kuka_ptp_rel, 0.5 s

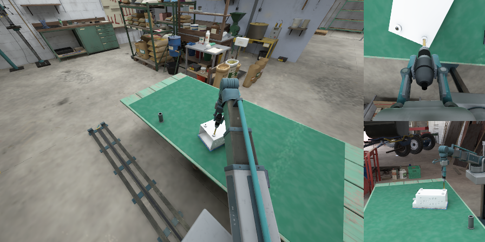R joints -41 108 108 107 -1 -107 33, 538 420 291, 1 0 -100, 13 -99 0, 29. Torso joints 580. Base. Head 44 46. Camera 13 226 811, 50 48 -72, 69 -72 0

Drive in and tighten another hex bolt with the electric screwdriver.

GRIP(0.0)
